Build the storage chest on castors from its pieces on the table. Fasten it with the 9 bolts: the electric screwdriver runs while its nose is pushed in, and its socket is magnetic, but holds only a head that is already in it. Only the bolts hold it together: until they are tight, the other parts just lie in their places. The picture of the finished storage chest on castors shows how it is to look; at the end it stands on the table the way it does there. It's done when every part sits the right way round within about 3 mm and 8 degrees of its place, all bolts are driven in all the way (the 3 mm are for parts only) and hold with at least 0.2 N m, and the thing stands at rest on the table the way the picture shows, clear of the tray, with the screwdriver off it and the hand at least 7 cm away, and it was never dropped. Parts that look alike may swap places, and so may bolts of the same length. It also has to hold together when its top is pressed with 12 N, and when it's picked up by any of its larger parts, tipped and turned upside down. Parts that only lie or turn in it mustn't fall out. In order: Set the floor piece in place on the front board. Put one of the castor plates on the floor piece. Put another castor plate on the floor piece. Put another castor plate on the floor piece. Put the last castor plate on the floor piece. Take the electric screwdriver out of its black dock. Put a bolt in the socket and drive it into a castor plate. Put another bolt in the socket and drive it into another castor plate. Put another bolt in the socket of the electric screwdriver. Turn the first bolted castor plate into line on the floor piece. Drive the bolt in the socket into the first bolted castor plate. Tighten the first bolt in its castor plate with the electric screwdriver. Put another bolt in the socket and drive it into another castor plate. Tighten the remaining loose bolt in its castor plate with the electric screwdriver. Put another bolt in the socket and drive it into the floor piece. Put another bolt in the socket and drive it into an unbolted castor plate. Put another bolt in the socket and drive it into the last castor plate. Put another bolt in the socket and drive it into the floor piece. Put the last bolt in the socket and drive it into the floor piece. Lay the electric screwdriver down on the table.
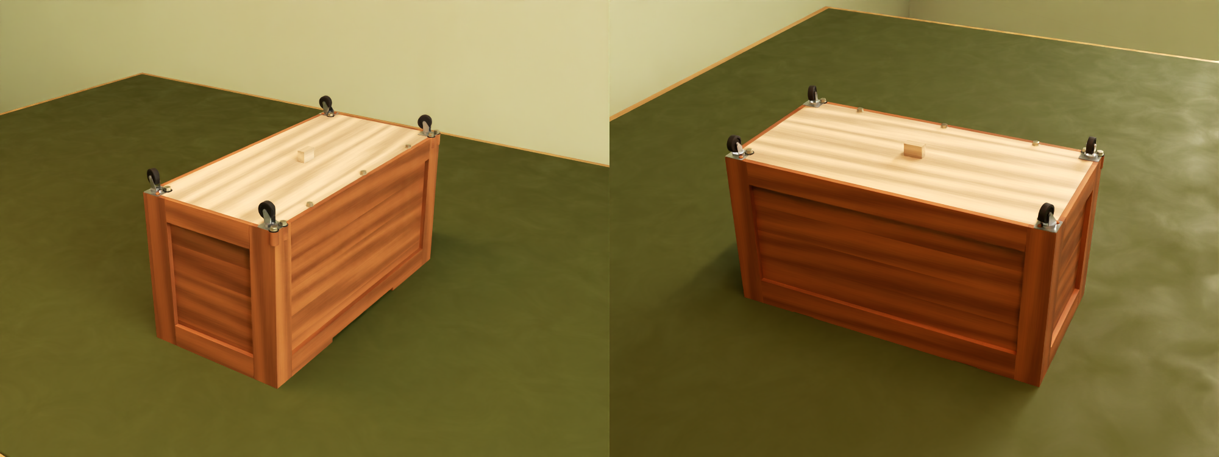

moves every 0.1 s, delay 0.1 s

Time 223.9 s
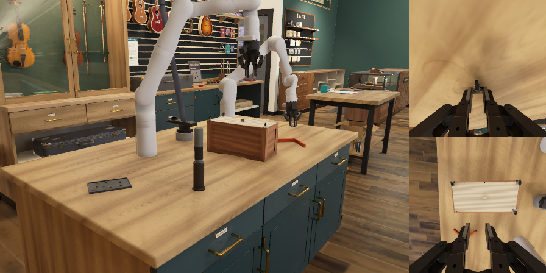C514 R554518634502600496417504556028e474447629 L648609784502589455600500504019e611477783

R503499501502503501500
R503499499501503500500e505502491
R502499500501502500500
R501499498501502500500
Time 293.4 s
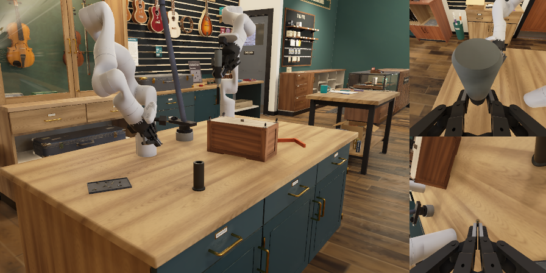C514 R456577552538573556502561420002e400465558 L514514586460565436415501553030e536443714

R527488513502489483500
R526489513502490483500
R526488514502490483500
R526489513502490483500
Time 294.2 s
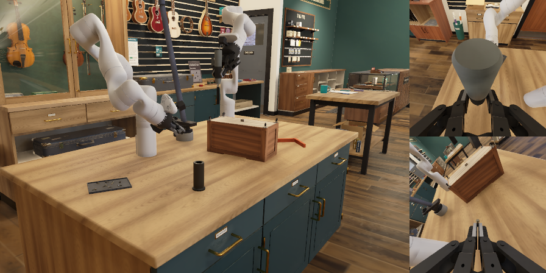C514 R478567563550549572553549431002e395478547 L514514586460565436415501553030e536443714

R526488515501493482500
R526488515501494481500
R526488513500494481500
R525489512500495481500
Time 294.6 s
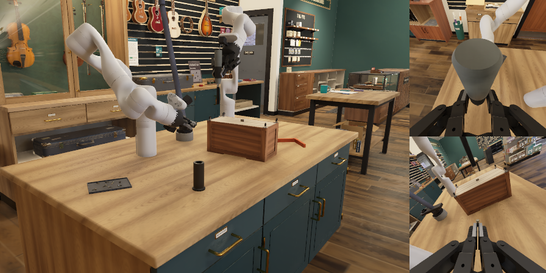C514 R489562569553534577570533437002e394488540 L514514586460565436415501553030e536443714

R526488512500496480500
R525489513500496480500
R526488514500497481500
R527488516500498482500
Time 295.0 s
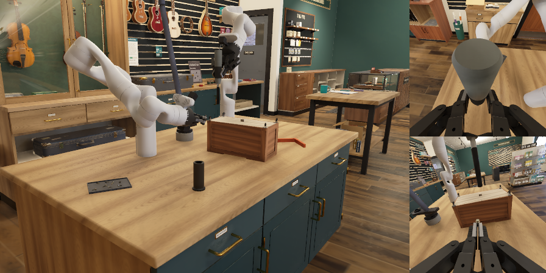C514 R500557575556519581581511442002e394500534 L514514586460565436415501553030e536443714

R525491518500498486500
R522494520500499491500
R517495518
R511497514
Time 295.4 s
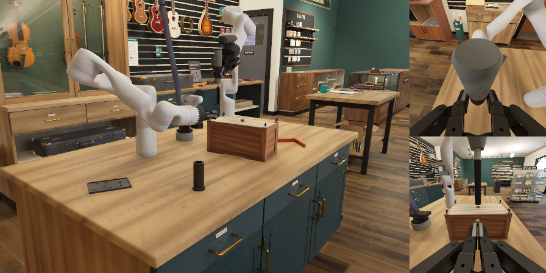C514 R509554583556511582583499444002e398507529 L514514586460565436415501553030e536443714

R505498507500501500500
hold
R500500500
hold
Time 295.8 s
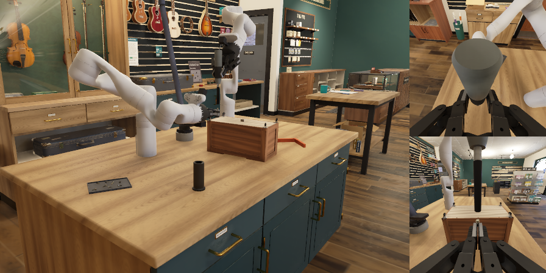C514 R511554585557511582582499443002e398507529 L514514586460565436415501553030e536443714

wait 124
L500500500
L500504499
L500509499
L500511499
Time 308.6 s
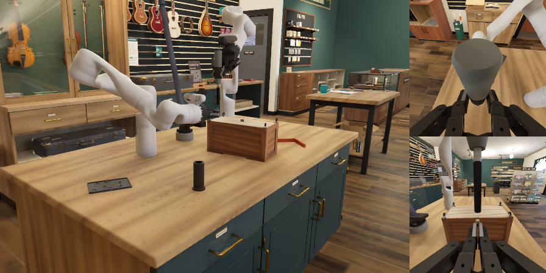C514 R511554585557511582582499443002e398507529 L513516586460565436415501553030e536443714

L501509500
L500506500
L499504500
L499502500
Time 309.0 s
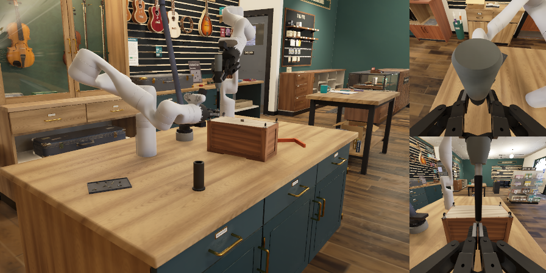C514 R511554585557511582582499443002e398507529 L514518585460565435415501553030e536443713

hold
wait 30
L499501500
L498501500
hold
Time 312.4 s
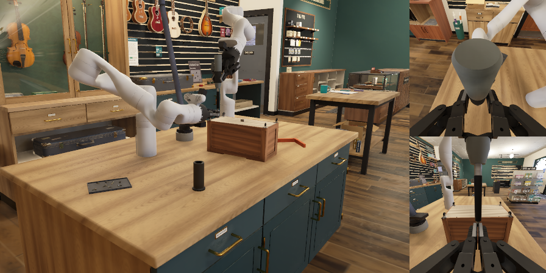C514 R511554585557511582582499443002e398507529 L513518586460565435415501553030e536443713

L498501500
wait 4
L499501500
hold
hold
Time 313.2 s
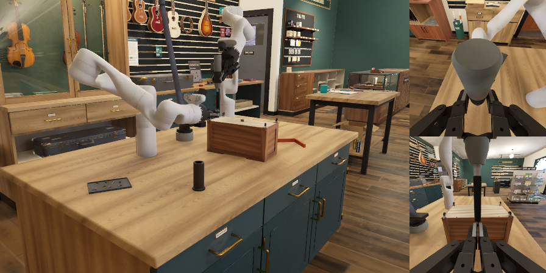C514 R511554585557511582582499443002e398507529 L513518586460565435415501553030e536443713

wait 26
L499502500
L500503500
L500504500
L500506499
L499507499
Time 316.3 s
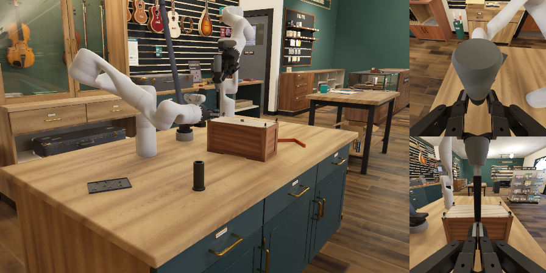C514 R511554584557511582582499443002e398507529 L513519585460565435415501553030e536443713

L499507499
L499507500
L499507501
R501498500 L500506500
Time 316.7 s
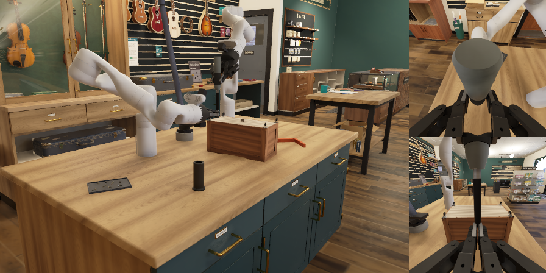C514 R511554585557512582582499443002e398507529 L513520585460565435415501553030e536443712

hold
hold
R500498500
L500504501
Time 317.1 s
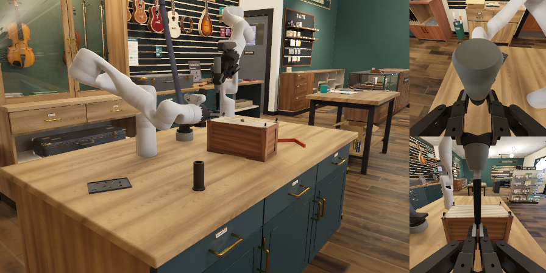C514 R511554585557512582582499443003e398507529 L513520585460565435415501553030e536443713

L501502501
L501500501
L501499502
hold
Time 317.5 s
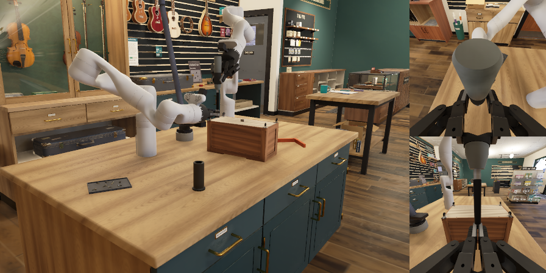C514 R511554585557511582582499443002e398507529 L513519586460565435415501553030e537443713

L500501501
hold
hold
hold
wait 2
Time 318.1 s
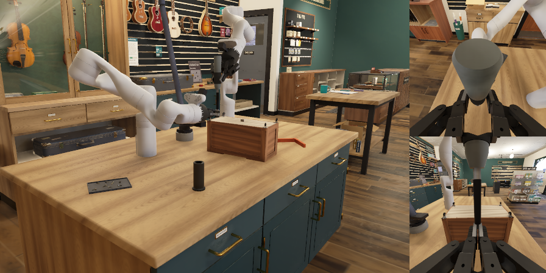C514 R511554585557511582582499443001e398507529 L513519586460564435415501553030e537443713

hold
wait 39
R500499499500500500503
L500500501
L500499501
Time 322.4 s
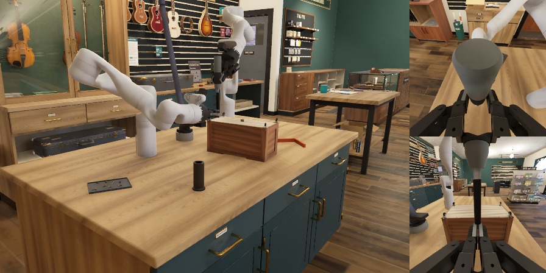C514 R511554585557511582582499443009e398506529 L513519586460565435415501553030e536443713

hold
R498500497 L501497500
R495500492 L503494500
R488502482499500500500 L513495502
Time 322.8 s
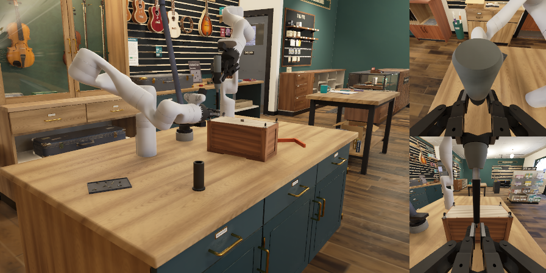C514 R510554583557511581582499443008e397507530 L513519586460566436415500553030e536443713

R478506474495499501500 L527497505500502500500
R470511467490499503500 L539503509500503500500
R466515465486499505500 L545508510500504500500
R465518464483498506500 L547510511500504500500
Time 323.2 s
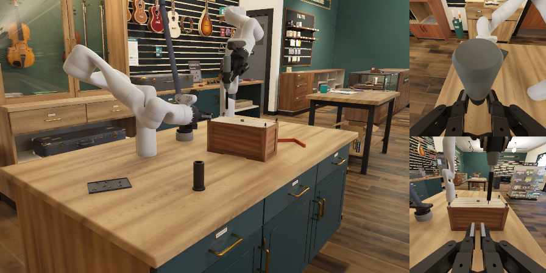C514 R499558570556523580582494444008e392501534 L527520589458566438417501556030e542444713

R466518465481497507500 L549510511500503500500
R467519466480497507500 L548510511500503501500
R465521467480497507500 L547511510500504501500
R463523469481496507505 L547512510500504500500e522509488
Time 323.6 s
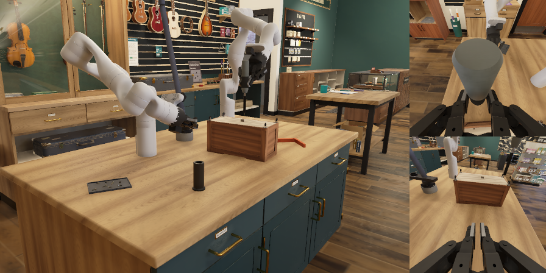C514 R484566556550549571585488449008e389491541 L547525594454566440420500561030e551446710

R462523471481496507500 L546512510499504500500
R460523473481496508500 L538514509
R459521475481496508500 L528516507500502500500
R459519478481495508497 L514514504
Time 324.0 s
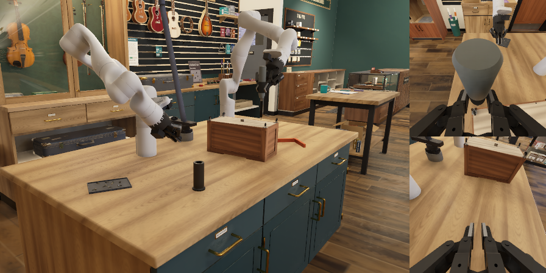C514 R468575544541571558589484457013e386483547 L563531597452565442423501564030e560450706

R458519479481495508500 L505512502
R456518482482495509500 L501508501
R454519484482495509500
R453518487482494509500
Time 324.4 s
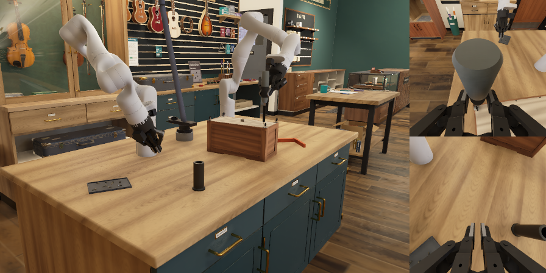C514 R449583537528588539594485468010e383475557 L565535598452565442423501564030e561451704

R451516487482494509500
R451515487483495510500
R453517488483495510500
R456518489483494510500
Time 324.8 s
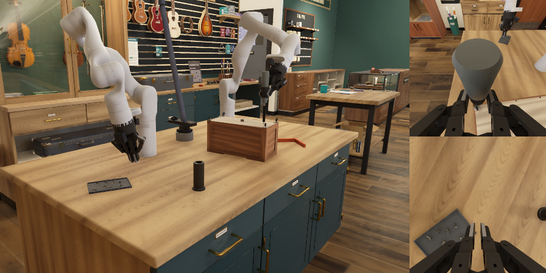C514 R429591531513597518597491479010e381467567 L565535598452566442423501564030e561451704

R457518489484494510500
R464519491488496508500
R476523494492497505500
R488522497495499503500
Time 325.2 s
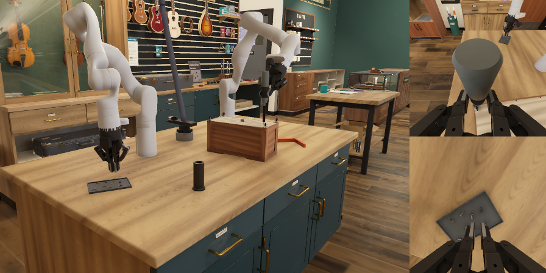C514 R414599527502600501599499487010e381464572 L565535598452566442423501564030e561451705

R496517499
R500509500499500501500
R501504500
hold
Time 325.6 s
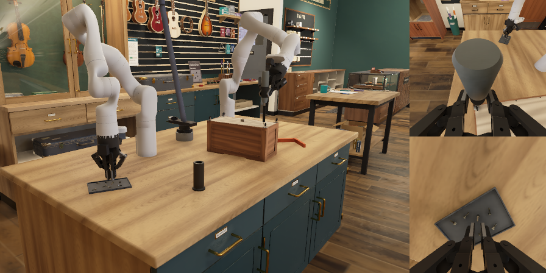C514 R413604527500600499599500487010e382465569 L565535598452566442423501564030e561451705

hold
hold
hold
hold
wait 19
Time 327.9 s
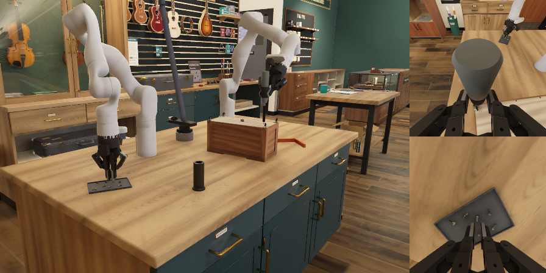C514 R413604527500600499599500487010e382465569 L565535598452566442423501564030e561451704

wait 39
R500501500 L500500500
R499504500500501500500 L501503500499500501500
R499508501500502500500 L501506501499500502500
R500511501500502500500 L501508502
R501512500500502500500 L499506501
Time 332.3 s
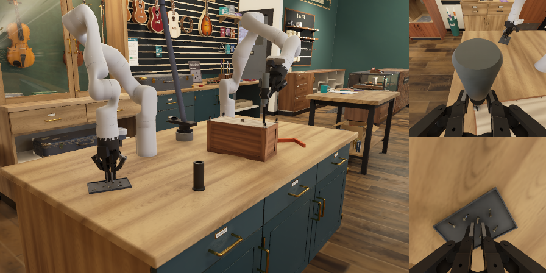C514 R413607527500600499599500485010e382466567 L565537598451564441423500564030e563451704

R500510501 L499505501
R500506501 L500504501
R500503500 L500501501
hold
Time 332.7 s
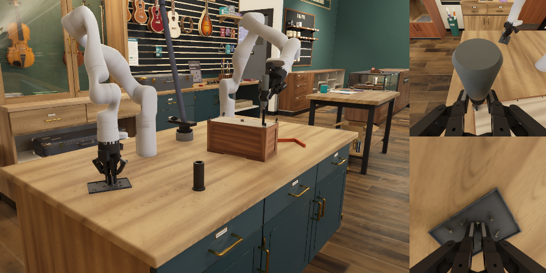C514 R413609527500600499599500484010e382467565 L565539598451564441423500564030e563452704

R500503500500500500497
hold
hold
hold
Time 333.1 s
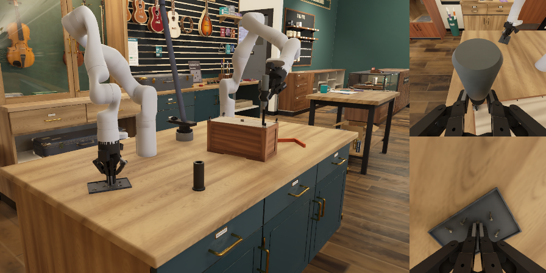C514 R413609527500600499599500484003e383467565 L565539598451564441423500564030e563452704

hold
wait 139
L500500500
L501502500
L501504500
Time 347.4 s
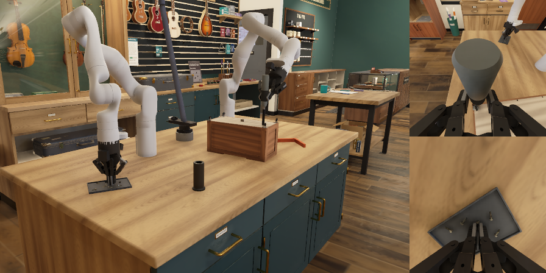C514 R413609527500600499599500484003e383467565 L565539598451564441423500564030e563452704

L501504500
L500502500
hold
hold
hold
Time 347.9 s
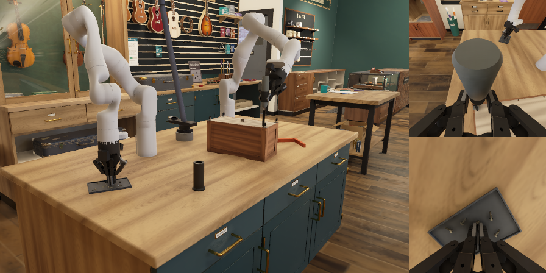C514 R413609527500600499599500484003e383467565 L565540598451564441423500564030e563452703

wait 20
L500502500
L501502500
L501502499
hold
L501502499
L502502499
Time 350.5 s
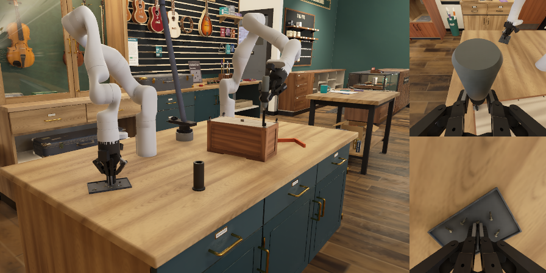C514 R413609527500600499599500484003e383467565 L565540598450564441424500564030e564452703

hold
L501502499
hold
hold
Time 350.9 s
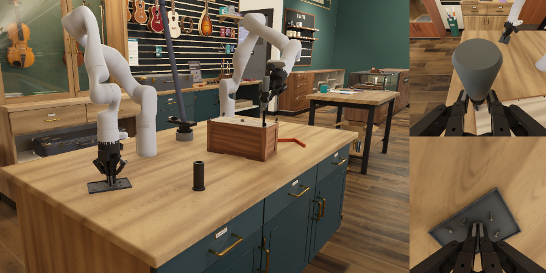C514 R413609527500600499599500484003e383467565 L565540598450564441424499564030e564453703

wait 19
R500501500 L501502500
R500495500 L501503500
R502486502501500499500 L500504500
R509474505504501498500
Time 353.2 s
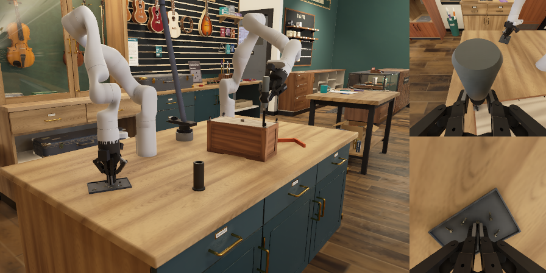C514 R413607528500600500599500484003e382466567 L565540598450564441424500564030e564453703

R519470511508503495500 L500504501
R532472517512504492500
R539476522516505490500
R543479523517505490500 L501503500
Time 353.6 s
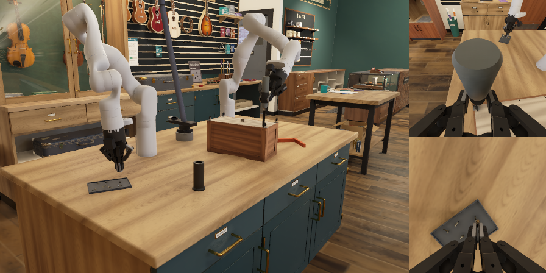C514 R425595534510598515597493478003e381465570 L565541598450564441423500564030e564452703

R543481523518506490500
R544481523518505490500 L500504500
R543480523518505490500
R544480523518505490500 L500504500
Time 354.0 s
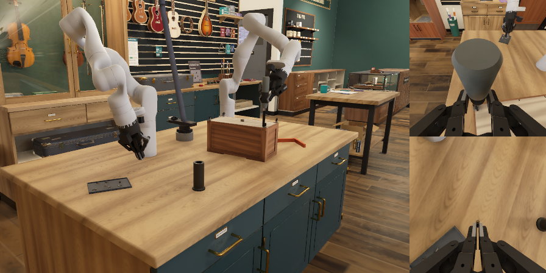C514 R442587544525590536594487468003e380470563 L565541598450564441423500564030e564452703

R544480524519505491500 L501504500
R544479524519505491500
R543477525519504491500 L501504500
R543478526519504491500
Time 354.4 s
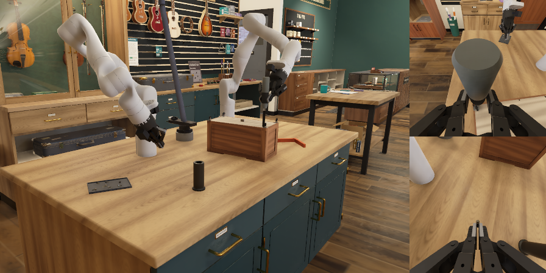C514 R460578554538574555590485458003e382477555 L565541598450564441424500564030e564453703

R544480526519504492500
R545480523520504492500
R545479521520503492500
R544478521520503492500
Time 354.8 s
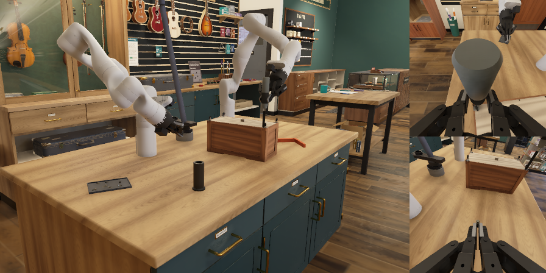C514 R479569563548552570586488450003e385487545 L565541598450564441424500564030e564453703

R544477523519503493500
R542477525519503493500 L500503500
R540478526519502493500
R537481523518502494500
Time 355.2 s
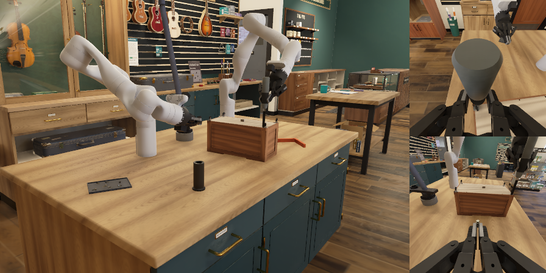C514 R496560573555527579583495445003e390499536 L565541598450564441423500564030e564453703

R534483522515501495500
R529488522509501496500 L500502499
R523492521505501498500 L500501499
R515496516502501499500 L500501500
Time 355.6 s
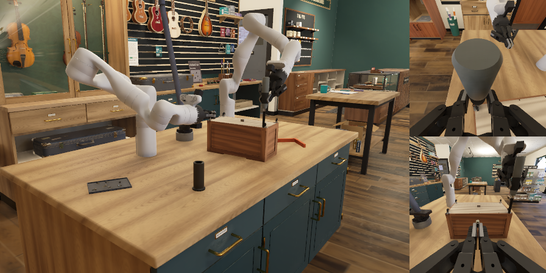C514 R509554583556512582583499444003e397507530 L565541598450564442424500564030e564453702

R509499510 L500500501
hold
hold
hold
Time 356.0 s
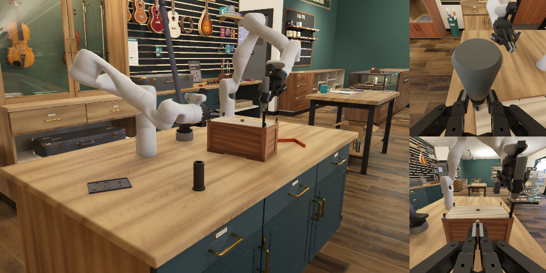C514 R511554585557511582582499443003e398507529 L565541598451564441423500564030e564452703

hold
hold
hold
hold
hold
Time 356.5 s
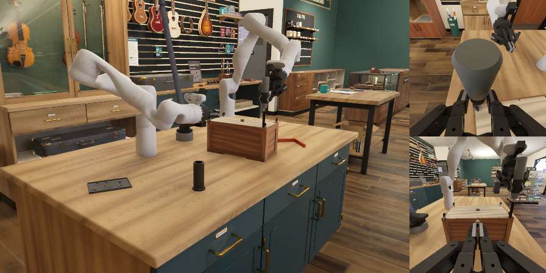C514 R511554585557511582582499443003e398507529 L565541598451564441423500564030e564452703

hold
hold
hold
hold
